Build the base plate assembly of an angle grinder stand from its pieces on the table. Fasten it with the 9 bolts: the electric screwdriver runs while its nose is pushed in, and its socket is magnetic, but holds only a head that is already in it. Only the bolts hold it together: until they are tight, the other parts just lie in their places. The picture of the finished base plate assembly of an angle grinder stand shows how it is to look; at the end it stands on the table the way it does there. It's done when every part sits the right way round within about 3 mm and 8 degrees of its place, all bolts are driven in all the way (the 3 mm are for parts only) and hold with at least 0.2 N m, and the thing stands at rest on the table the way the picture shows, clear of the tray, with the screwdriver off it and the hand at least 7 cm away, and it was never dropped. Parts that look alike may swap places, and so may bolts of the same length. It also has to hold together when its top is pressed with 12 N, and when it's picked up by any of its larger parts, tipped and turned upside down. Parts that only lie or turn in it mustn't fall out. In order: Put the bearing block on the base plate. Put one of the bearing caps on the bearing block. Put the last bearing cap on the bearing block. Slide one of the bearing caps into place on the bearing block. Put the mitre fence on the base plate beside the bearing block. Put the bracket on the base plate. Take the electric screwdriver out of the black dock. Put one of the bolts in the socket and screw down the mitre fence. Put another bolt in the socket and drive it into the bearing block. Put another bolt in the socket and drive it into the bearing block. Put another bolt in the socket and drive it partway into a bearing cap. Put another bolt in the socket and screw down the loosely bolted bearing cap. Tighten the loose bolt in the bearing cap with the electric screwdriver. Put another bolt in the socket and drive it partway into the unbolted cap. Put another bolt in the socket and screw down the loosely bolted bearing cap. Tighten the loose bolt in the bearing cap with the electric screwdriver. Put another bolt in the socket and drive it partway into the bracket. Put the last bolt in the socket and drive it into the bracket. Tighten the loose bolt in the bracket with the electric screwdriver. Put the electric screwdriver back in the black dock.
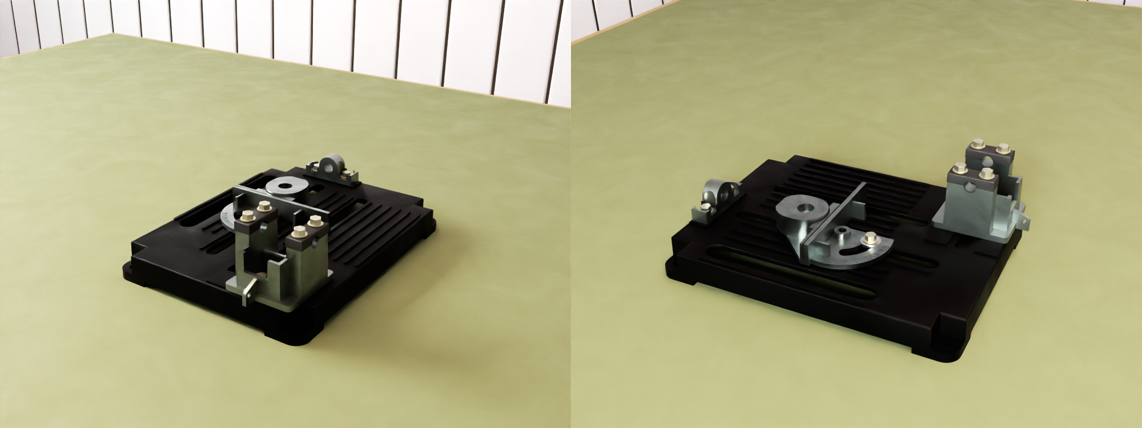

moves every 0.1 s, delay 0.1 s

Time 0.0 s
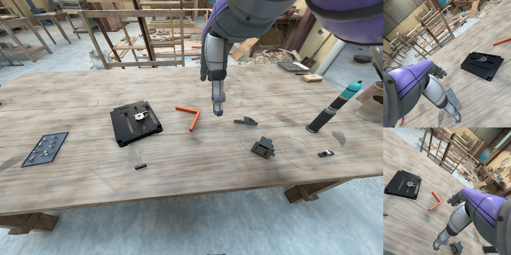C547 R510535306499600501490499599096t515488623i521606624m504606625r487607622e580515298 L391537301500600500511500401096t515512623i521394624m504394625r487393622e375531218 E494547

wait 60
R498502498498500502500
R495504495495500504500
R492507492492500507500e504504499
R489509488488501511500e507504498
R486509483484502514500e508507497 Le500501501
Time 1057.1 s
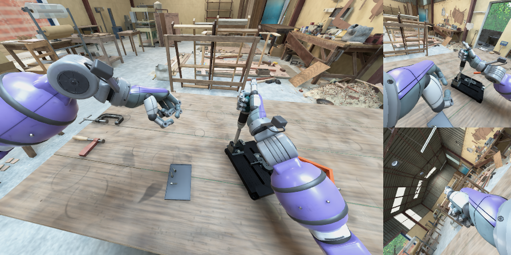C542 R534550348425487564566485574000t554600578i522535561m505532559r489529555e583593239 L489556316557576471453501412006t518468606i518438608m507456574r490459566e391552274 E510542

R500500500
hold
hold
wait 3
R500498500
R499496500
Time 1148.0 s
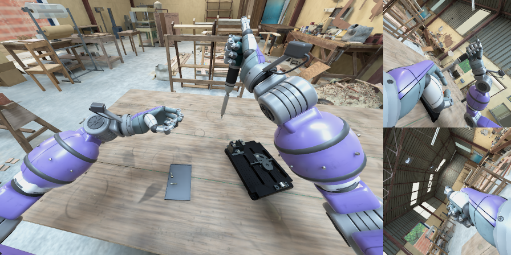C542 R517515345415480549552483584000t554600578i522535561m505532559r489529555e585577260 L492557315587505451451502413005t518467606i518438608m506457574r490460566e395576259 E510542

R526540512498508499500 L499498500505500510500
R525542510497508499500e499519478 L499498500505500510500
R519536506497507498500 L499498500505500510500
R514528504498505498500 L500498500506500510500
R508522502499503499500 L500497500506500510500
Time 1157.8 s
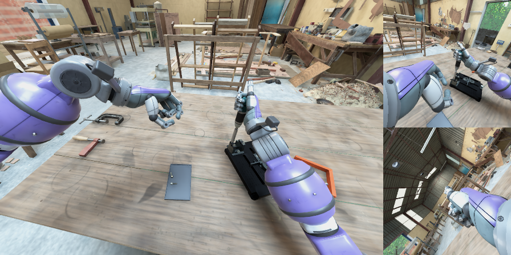C542 R534553352425485564566486574000t554600578i522535561m505532559r489529555e579594241 L490557316556577469450502413005t518467606i518438608m506457574r490460566e391552275 E510542

hold
hold
R500500500
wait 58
R500502500
R500504500
hold
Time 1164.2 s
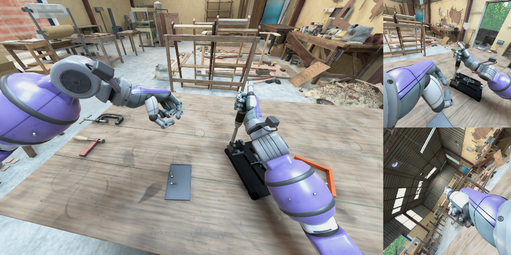C542 R534553352425485564566485574000t554600578i522535561m505532559r489529555e579594241 L490557316556577469450502413005t518467606i518438608m506457574r490460566e391552275 E510542

R500504500
R501505500
hold
R501505501
hold
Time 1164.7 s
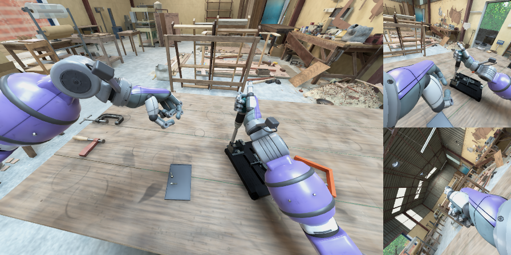C542 R534554352424486564566485574000t554600578i522535561m505532559r489529555e579595240 L490557316556577469450502413005t518467606i518438608m506457574r490460566e391552275 E510542

hold
R500505500
hold
hold
R501505501
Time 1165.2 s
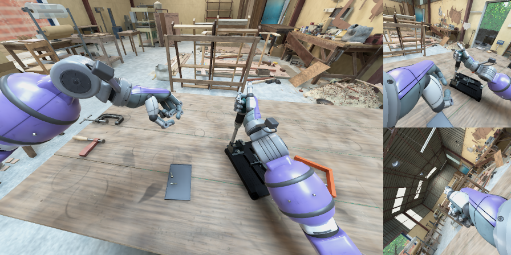C542 R534555352424486564566485574000t554600578i522535561m505532559r489529555e579595240 L490557316556577469450502413005t518467606i518438608m506457574r490460566e391552275 E510542

hold
hold
hold
R500505500
hold
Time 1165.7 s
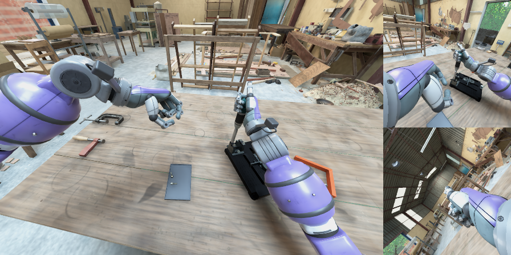C542 R534555352424486564566485574000t554600578i522535561m505532559r489529555e579595240 L490557316556577469450502413005t518467606i518438608m506457574r490460566e391552275 E510542

R501505501
R501505501
hold
R500505500
hold
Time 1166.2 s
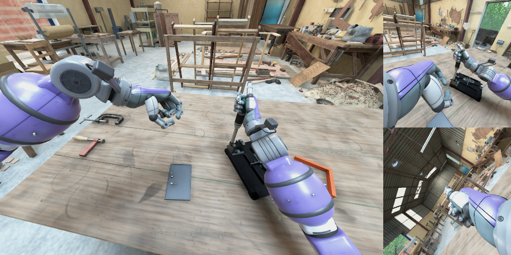C542 R534555352424486564566485574000t554600578i522535561m505532559r489529555e579595240 L490557316556577469450502413005t518467606i518438608m506457574r490460566e391552275 E510542

hold
R501505501
hold
hold
R500505500
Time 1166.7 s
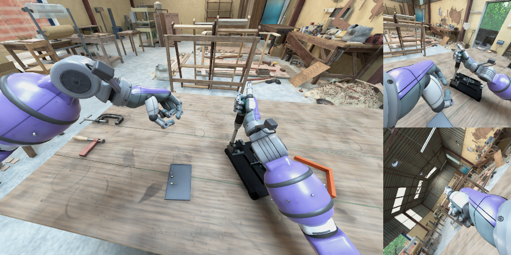C542 R534556352424486564566485574000t554600578i522536561m505532559r489529555e579595240 L490557316556577469450502413005t518467606i518438608m506457574r490460566e391552275 E510542

hold
R501505500
hold
R501505501
hold
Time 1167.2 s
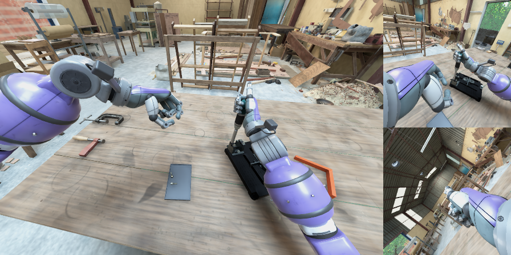C542 R534556352424486564566485574000t554600578i522535561m505532559r489529555e579595240 L490557316556577469450502413005t518467606i518438608m506457574r490460566e391552275 E510542

R500505501
hold
R501505500
R501505500
Rr499503497
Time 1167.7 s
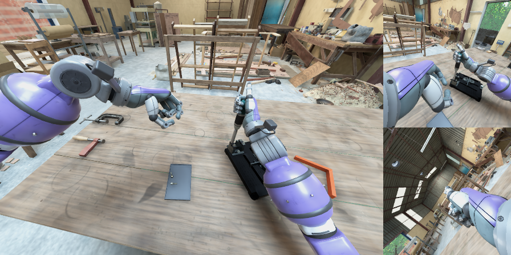C542 R534556352424486564565485574000t554600578i522535560m505531558r489529554e579595240 L490557316556577469450502413005t518467606i518438608m506457574r490460566e391552275 E510542

hold
hold
Re441525492
hold
hold
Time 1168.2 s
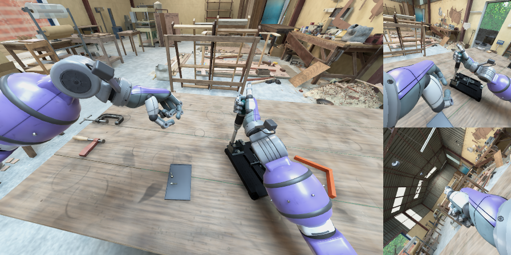C542 R534556352425487564566486574000t554600578i522535561m505532559r489529555e575597239 L490557316556577469450502413005t518467606i518438608m506457574r490460566e391552275 E510542

hold
R501501500
R501496500
R500492501
R500490500
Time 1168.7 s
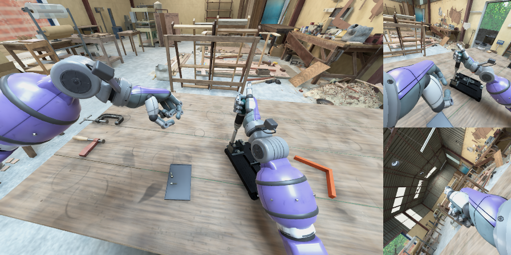C542 R534555352424487564565485574000t554600578i522535561m505532559r489529555e564601239 L490557316556577469450502413005t518467606i518438608m506457574r490460566e391552275 E510542

R501486497
R501489494
R502494492
R503498490
R503502490
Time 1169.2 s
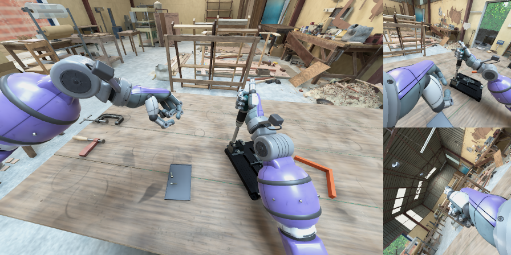C542 R534551350425485564566486574000t554600578i522535561m505532559r489529555e563601239 L490557316556577469450502413005t518467606i518438608m506457574r490460566e391552275 E510542

R501504493
R500502497
hold
R500500500
hold
hold
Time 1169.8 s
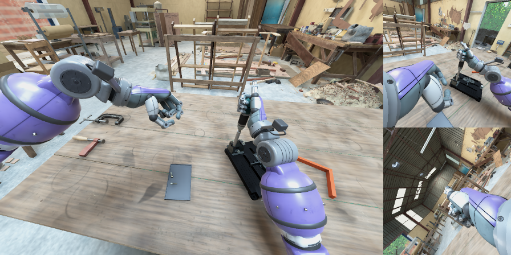C542 R535552347425485564566486574000t554600578i522535561m505532559r489529555e564602236 L490557316556577469450502413005t518467606i518438608m506457574r490460566e391552275 E510542

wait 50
R501499500
hold
R501499500
R500500500
R500501500
R500502500
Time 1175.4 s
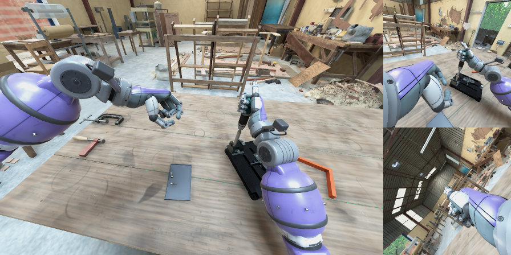C542 R535552347425485564566486574000t554600578i522535561m505532559r489529555e564602236 L490557316556577469450502413005t518467606i518438608m506457574r490460566e391552275 E510542

R500502500
R500503500
R500503500
R500503500
R500502500
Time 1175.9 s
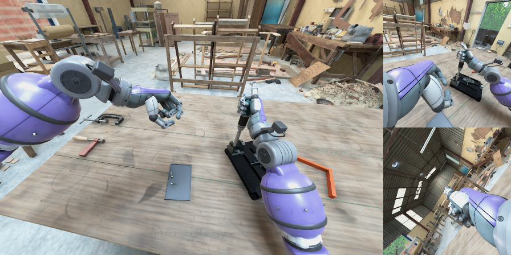C542 R535553347425485564566486574000t554600578i522535561m505532559r489529555e564602235 L490557316556577469450502413005t518467606i518438608m506457574r490460566e391552275 E510542

R500503500
R501501500
R500501500
R500501500
R500502500
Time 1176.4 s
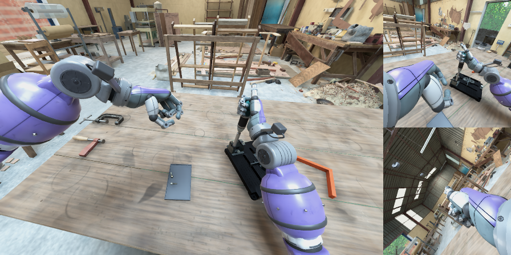C542 R535554347425485564566486574000t554600578i522535561m505532559r489529555e565602235 L490557316556577469450502413005t518467606i518438608m506457574r490460566e391552275 E510542

hold
R500503500
hold
R501504500
R501504500
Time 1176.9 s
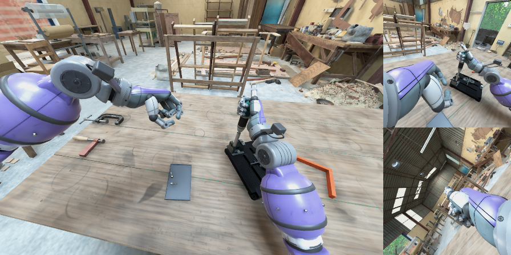C542 R535555347425486564566486574000t554600578i522535561m505532559r489529555e565602235 L490557316556577469450502413005t518467606i518438608m506457574r490460566e391552275 E510542

R500504501
R500505501
hold
hold
R501505501
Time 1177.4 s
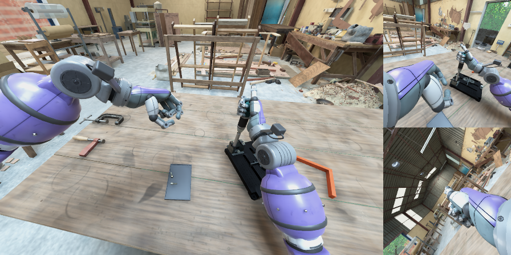C542 R535555347425486564566485574000t554600578i522535561m505532559r489529555e565602234 L490557316556577469450502413005t518467606i518438608m506457574r490460566e391552275 E510542

hold
R500505500
R500505500
hold
R500505501
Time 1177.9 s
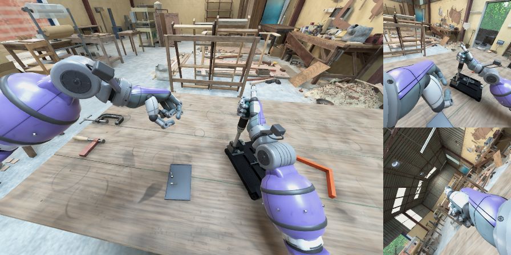C542 R535556347425486564566485574000t554600578i522535561m505532559r489529555e565603234 L490557316556577469450502413005t518467606i518438608m506457574r490460566e391552275 E510542

hold
hold
hold
hold
hold
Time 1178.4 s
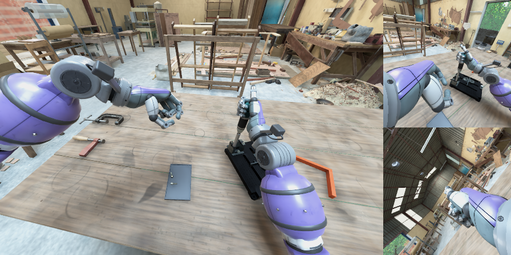C542 R535556347425486564566485574000t554600578i522535561m505532559r489529555e565603234 L490557316556577469450502413005t518467606i518438608m506457574r490460566e391552275 E510542

hold
hold
hold
hold
hold
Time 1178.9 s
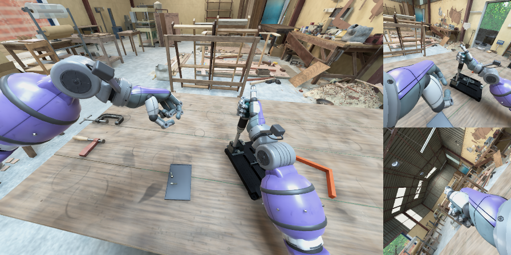C542 R535556347424486564566485574000t554600578i522535561m505532559r489529555e565603234 L490557316556577469450502413005t518467606i518438608m506457574r490460566e391552275 E510542

hold
hold
hold
hold
hold
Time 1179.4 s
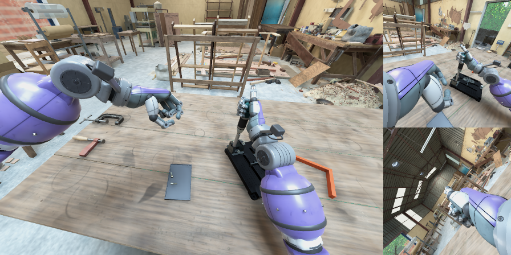C542 R535556347425486564566485574000t554600578i522535561m505532559r489529555e565603234 L490557316556577469450502413005t518467606i518438608m506457574r490460566e391552275 E510542

hold
hold
hold
hold
hold
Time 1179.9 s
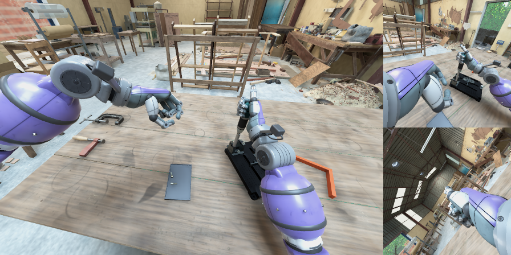C542 R535556347425486564566485574000t554600578i522535561m505532559r489529555e565603234 L490557316556577469450502413005t518467606i518438608m506457574r490460566e391552275 E510542

hold
hold
hold
hold
hold
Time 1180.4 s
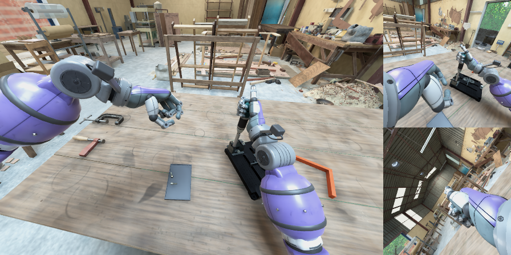C542 R535556347425486564566485574000t554600578i522535561m505532559r489529555e565603234 L490557316556577469450502413005t518467606i518438608m506457574r490460566e391552275 E510542

hold
hold
hold
hold
hold
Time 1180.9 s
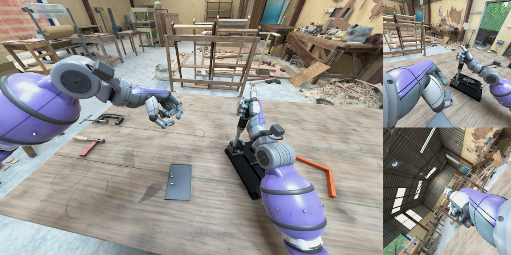C542 R535556347425486564566485574000t554600578i522535561m505532559r489529555e565603234 L490557316556577469450502413005t518467606i518438608m506457574r490460566e391552275 E510542

hold
hold
hold
hold
hold
